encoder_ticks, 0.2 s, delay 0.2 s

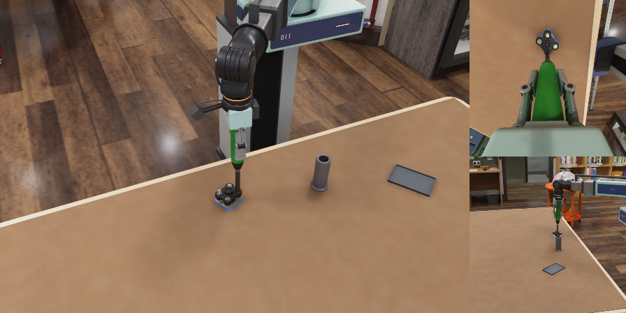R joints 41 88 63 63 2 -87 59, 501 -379 169, 2 1 -100, -98 18 -2, 33. Torso joints 685. Base. Camera 1270 -720 879, -69 30 -66, 40 92 0
2511,3051,63,63,2069,1057,2724,33,685,0,0,2048

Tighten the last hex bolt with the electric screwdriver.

2506,3053,67,67,2058,1042,2706,23,685,0,0,2048
